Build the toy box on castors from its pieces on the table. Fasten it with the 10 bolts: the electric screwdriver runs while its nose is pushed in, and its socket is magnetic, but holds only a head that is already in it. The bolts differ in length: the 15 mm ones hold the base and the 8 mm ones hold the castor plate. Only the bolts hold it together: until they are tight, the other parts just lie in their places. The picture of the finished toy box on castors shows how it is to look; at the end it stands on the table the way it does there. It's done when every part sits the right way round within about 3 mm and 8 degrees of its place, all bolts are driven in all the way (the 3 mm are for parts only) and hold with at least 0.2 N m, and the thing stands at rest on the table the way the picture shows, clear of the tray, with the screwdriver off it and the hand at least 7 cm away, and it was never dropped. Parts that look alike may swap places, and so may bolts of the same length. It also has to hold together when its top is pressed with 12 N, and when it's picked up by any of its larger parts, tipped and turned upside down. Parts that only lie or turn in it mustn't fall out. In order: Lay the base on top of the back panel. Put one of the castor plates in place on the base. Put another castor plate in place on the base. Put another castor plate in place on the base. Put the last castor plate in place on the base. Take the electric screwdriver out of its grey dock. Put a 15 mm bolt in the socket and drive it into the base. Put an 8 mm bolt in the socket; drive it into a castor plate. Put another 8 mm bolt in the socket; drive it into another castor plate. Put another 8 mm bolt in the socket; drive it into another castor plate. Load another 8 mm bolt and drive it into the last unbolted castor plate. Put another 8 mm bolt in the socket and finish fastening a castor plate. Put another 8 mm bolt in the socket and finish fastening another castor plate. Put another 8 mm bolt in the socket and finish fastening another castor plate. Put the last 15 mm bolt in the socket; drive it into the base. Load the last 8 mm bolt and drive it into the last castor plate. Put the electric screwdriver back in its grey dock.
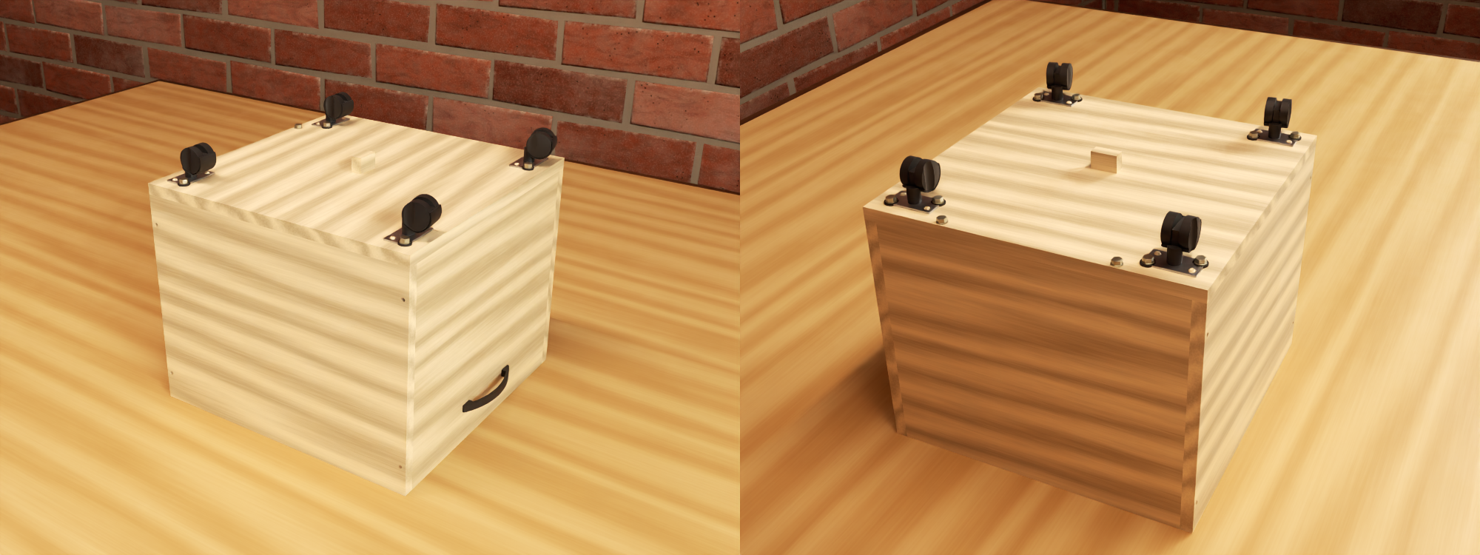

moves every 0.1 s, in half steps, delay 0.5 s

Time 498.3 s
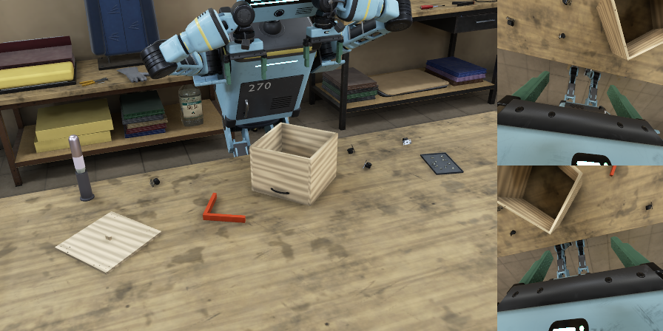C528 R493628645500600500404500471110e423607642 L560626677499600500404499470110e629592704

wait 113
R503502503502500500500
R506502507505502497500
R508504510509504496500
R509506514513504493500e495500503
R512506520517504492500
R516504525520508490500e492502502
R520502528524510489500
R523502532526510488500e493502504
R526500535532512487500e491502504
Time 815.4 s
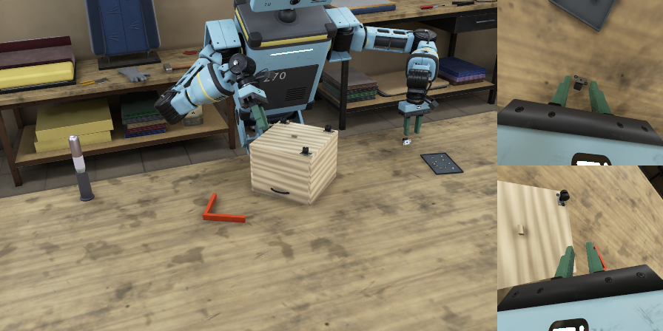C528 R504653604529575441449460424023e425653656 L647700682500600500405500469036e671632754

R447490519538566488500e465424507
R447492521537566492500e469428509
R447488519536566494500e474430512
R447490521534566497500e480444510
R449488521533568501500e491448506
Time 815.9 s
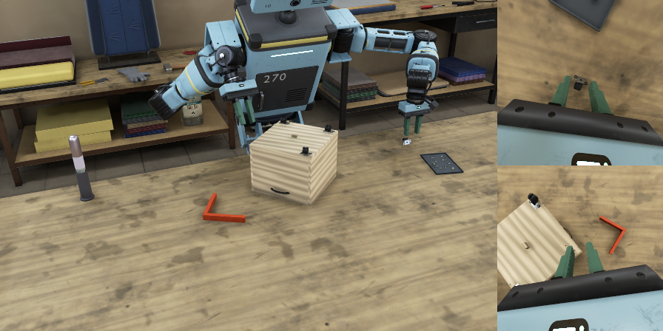C528 R491649608519587455409499458023e419642656 L647700682500600500405500469036e672632754

R451492521534566507500e497452503
R459488517527560502500e490454510
R464494516520552498500e483470518
R472492512511538496500 Le500502502
R481496508507526496500e490494510
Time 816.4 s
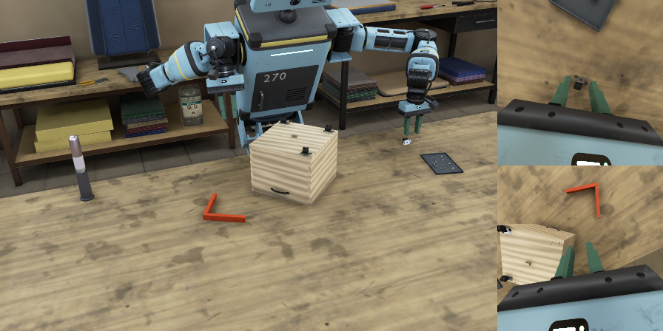C528 R476647614504598479403509521023e412625659 L647700682500600500405500469036e671632754

R491500504504514499500 Le502508502
Re498490502
Le500506502
R502494500
hold
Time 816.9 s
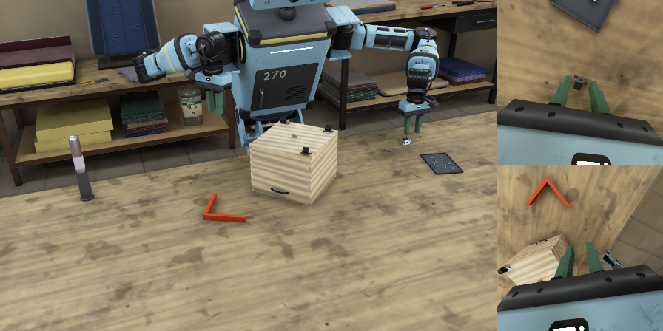C528 R466645618499600499423500564023e409619662 L647700682500600500405500469036e671632754

hold
hold
hold
hold
hold
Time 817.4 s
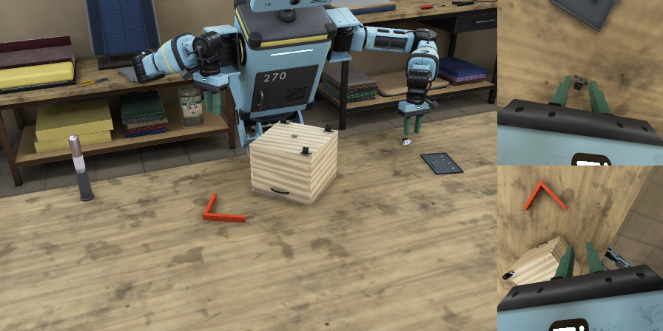C528 R466645618500600500426500567023e409618662 L647700682500600500405500469036e671632754

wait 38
L500500500500500500494
L509498492492502500500
L520494479483506497500
L535488464472512496500
L547482451464516493500
L552478446460518492500
L550478448459516490500
L544482456465514491500
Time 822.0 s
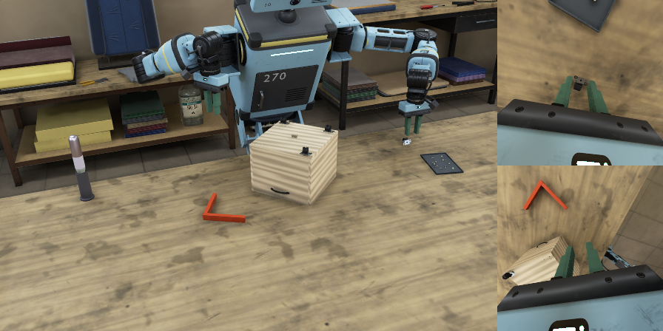C528 R466644618500600500426500567023e409618662 L648700680500600496405499470030e672631756

L534486466474510493500
L520492479485506495500
L507496492493502497500
hold
hold
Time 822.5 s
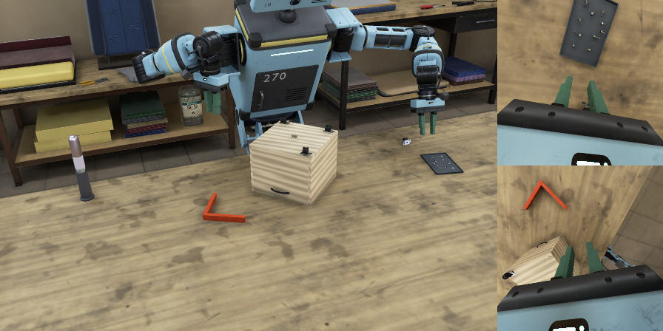C528 R466644618500600500426500567023e409618662 L661694668504593463401498485030e672630763

hold
hold
B498499500
B488496500
B474492500
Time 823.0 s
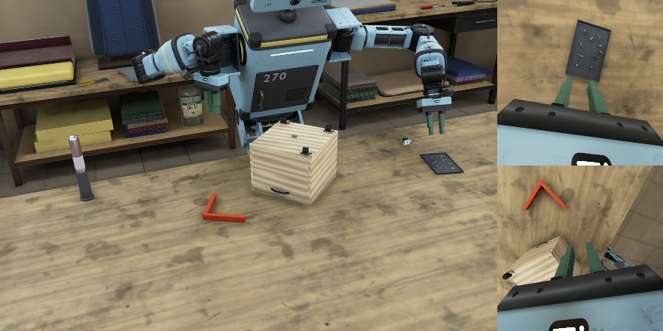C528 R466644618500600500426500567023e409618662 L664693664505589454401500489030e672629764

B460487500
L495494507498500500500 B450484501
B447483501
B450484500
B458487500
B470491500
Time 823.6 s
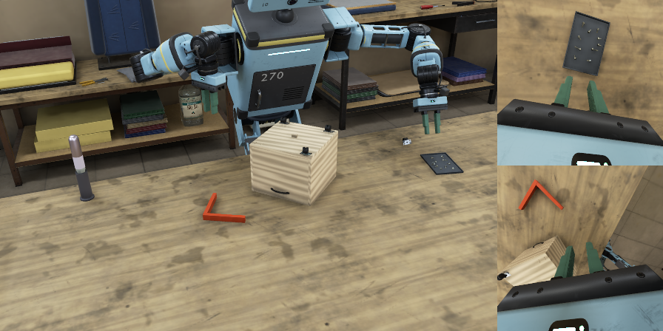C528 R460645626499600500426499567023e403618670 L659693672505589454401500489030e666629773

B486496500
hold
hold
hold
hold
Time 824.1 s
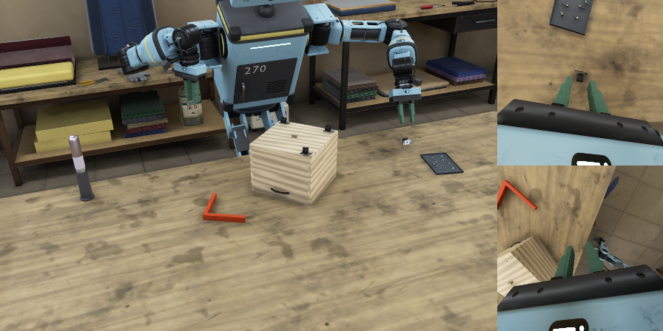C528 R445644648500600499426500567023e389618691 L643693695505588453401500489030e651629794

L498496502
hold
hold
hold
hold
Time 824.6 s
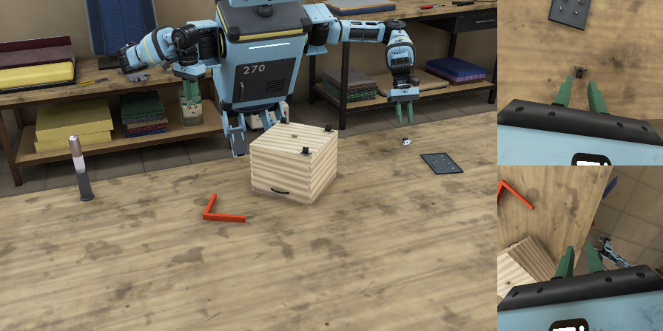C528 R445644648500600500426500567023e389618692 L644693694505588454401499489030e651629795

hold
hold
L500504500
L500518498
L501532496
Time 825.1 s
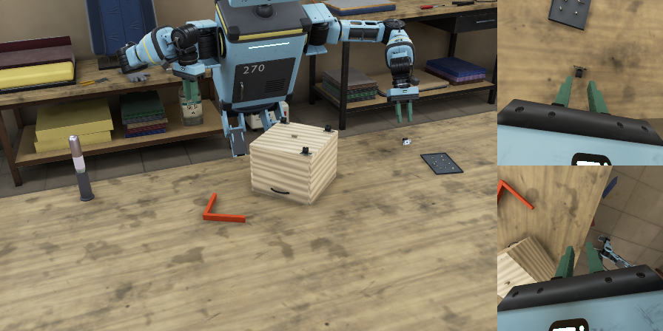C528 R445644648500600500426500567023e388618692 L643693694505588454401499489030e651629795

L503538495
L503534495
L502520498
hold
hold
hold
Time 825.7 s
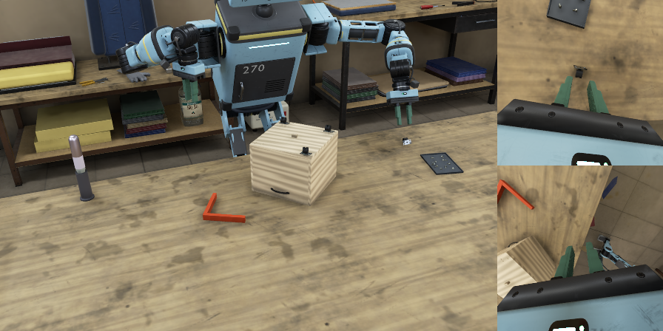C528 R445644648500600500426500567023e388618692 L644698694505589454401499489030e651631793

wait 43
L502502498
L501514494500500498500
L499526488
L499530484
L499528484
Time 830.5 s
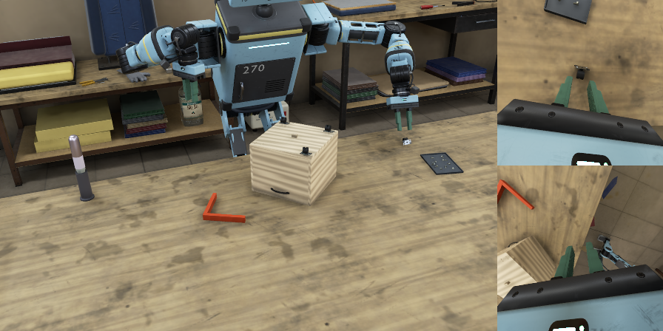C528 R445644648500600500426500567023e388618692 L644701693505588454401499489030e651632792

L499522488
L503514493
L503508497
L502506500
L502506500
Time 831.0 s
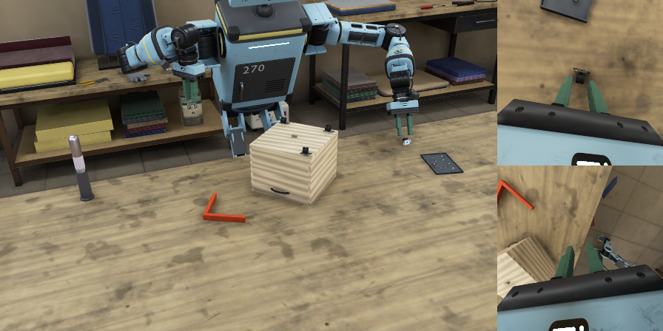C528 R445644648500600500426500567023e388618692 L644707690505588454401500489030e650635788

L500506498
hold
L500500500
hold
hold
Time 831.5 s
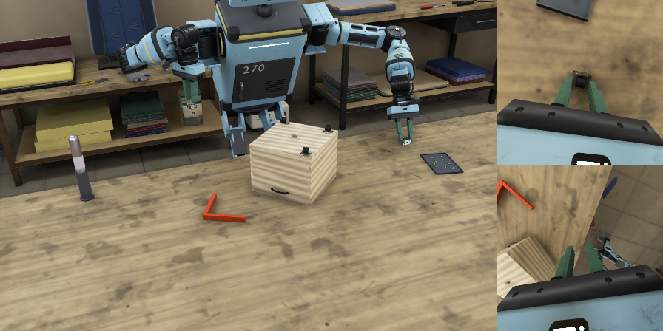C528 R445644648500600500426500567023e388618692 L644710689506588454401500489030e650636787

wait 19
L500500500500498500470
hold
hold
hold
hold
hold
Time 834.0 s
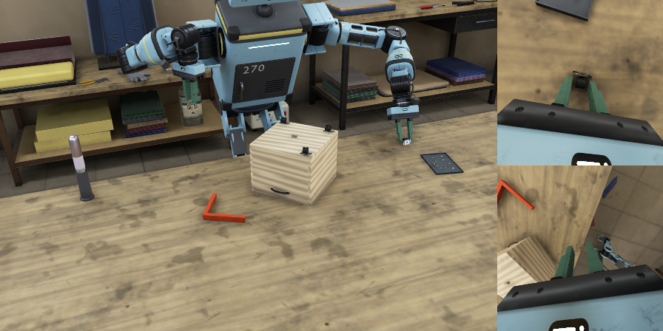C528 R445644648500600500426500567023e388618692 L644710689506588454401500488026e650636787

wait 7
L500492500
L500476498
L488460492499496506500
L470454482494486518500
L446454468489476533500
L426462458485468546500
L414468453487464554500e499504478
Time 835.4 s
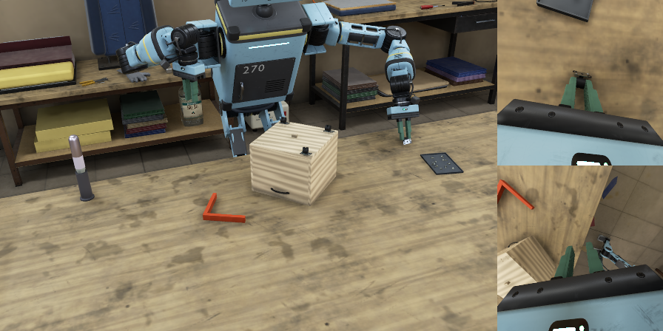C528 R445644648500600500426500567023e388618692 L644708689506588453401500488016e650635787

L410466452489464555500
L408460450492466559500
L408460450494466560500
L412460449497468562500
L412462451499470564500
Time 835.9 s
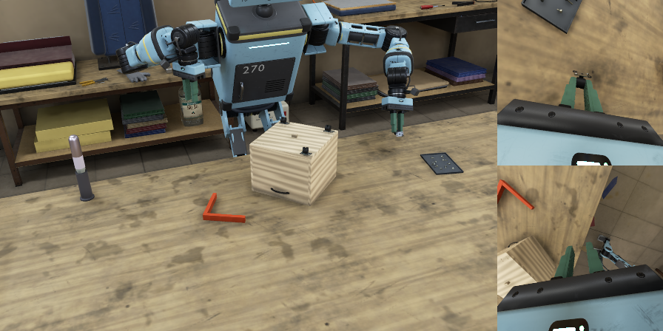C528 R445644648499600500426500567023e388619692 L629697680490583445412467467016e650635784

L414464453503474563500e490518461
L411462456505476564500
L411462456507478564500
L411466457512480565500
L411464456514482565500
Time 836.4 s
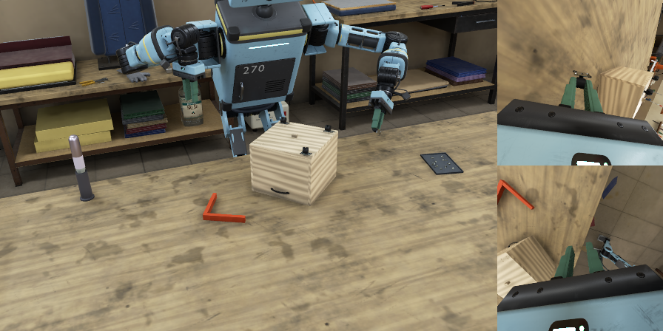C528 R445644648500600500426500567023e388619692 L604686666465567435458427447016e648640775

L410462454516486564500
L412460451518490566500e466530444
L414454453520492565500
L417454456522494565500
L418458458524498564500
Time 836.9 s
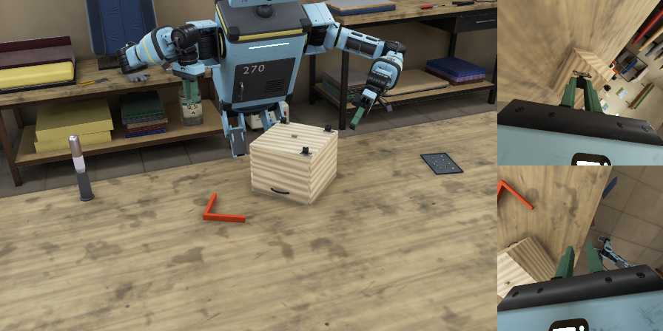C528 R445644648499600500426500567023e388619692 L580676654444545431517424437016e643648762

L419460458523502562500
L426464458525504558500
L438474466523504548500
L457490479515504534500
L477504488508502519500
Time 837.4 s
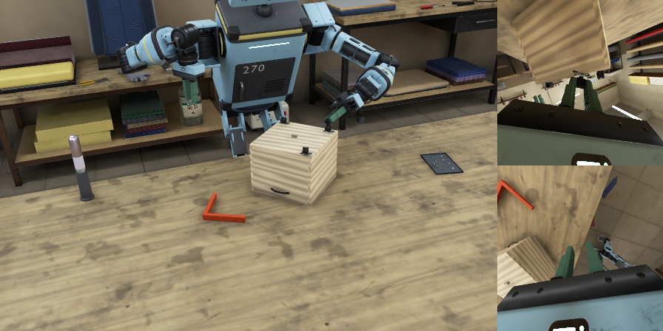C528 R445644648499600500426500567023e388618692 L557664642428519434557463427016e631658747

L489512494
L495512497
L498512498
L500508500
hold
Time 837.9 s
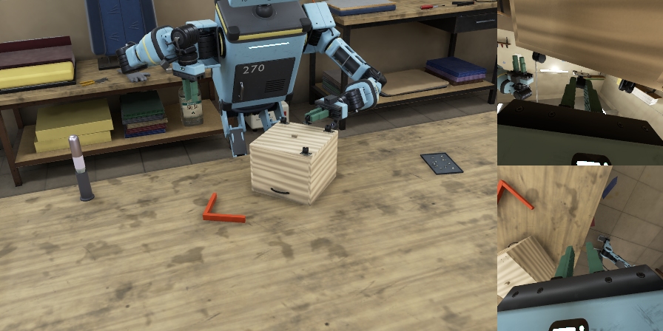C528 R445644648500600500426500567023e388618692 L542660634421501438562500421016e617668738

hold
hold
hold
hold
hold
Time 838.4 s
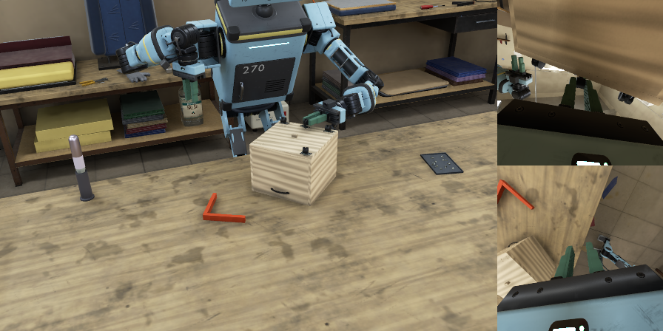C528 R445644648500600500426500567023e388618692 L542662634422501438562500422016e616669738

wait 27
L500502500
L500506500
L500510500
L500508500
L500506500
L500504500
L498504500
L498504500
hold
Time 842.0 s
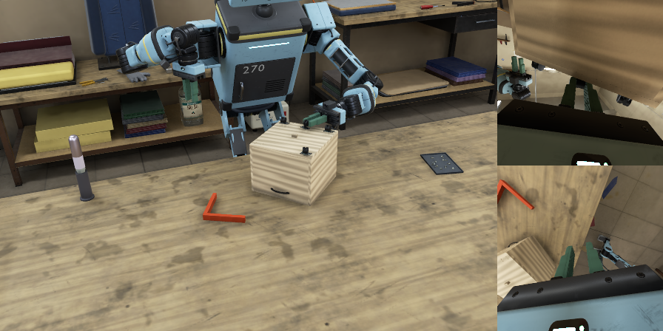C528 R445644648500600500426500567023e388618692 L542663634422501438562500422016e615670738

L500502500
L500504502
hold
L498506502500502500500
hold
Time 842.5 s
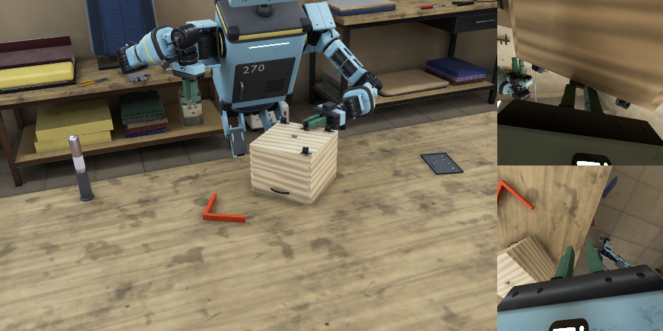C528 R445644648500600500426500567023e388618692 L542665634422501438562500422016e615671739

hold
hold
hold
hold
L500506500502500500515
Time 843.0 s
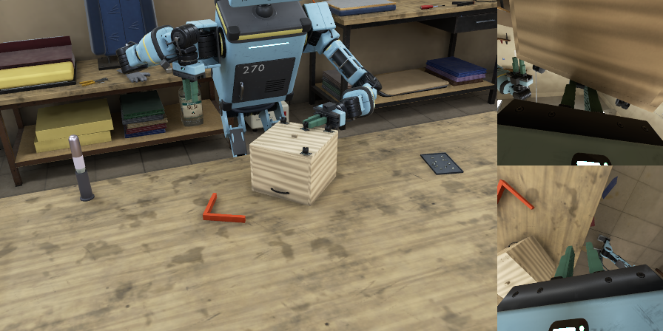C528 R445644648500600500426500567023e388618692 L542665634421500438562500421016e614672739

L500506500502500500508
hold
hold
hold
hold
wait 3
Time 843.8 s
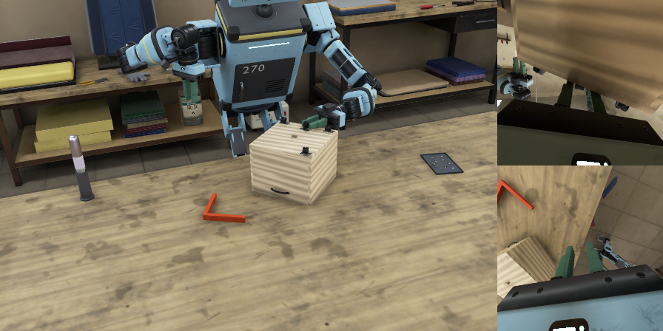C528 R445644648500600500426500567023e388618692 L542665634421500438562501421024e614672739

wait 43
R500500500500500500506
R512502498 L509498506
R529504494502502498500 L522494518
R551506489505502495500e529494473 L539490531498500490500
R569510487507504492500e538488467 L553486540493500479500
R585512486507504492500 L566484551490504461500
R593514486506504491500 L575486564488508445500e592410546
R597514486508504490500 L578484567487510437500
R601514485508506490500e569500459 L574488568486514435500
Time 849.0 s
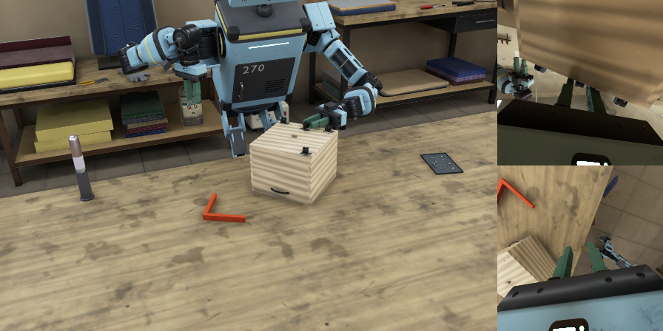C528 R449645647501600501426500568029e392618689 L545665637421501438562500421024e619670742

R603514484508506490500 L571490567488520435500
R603514484508506490500 L575490566490524435500e536432544
R605514482508504490500 L577484565491528437500
R603516482508504490500 L575482566493532438500
R603516482508504490500 L576482568495536440500
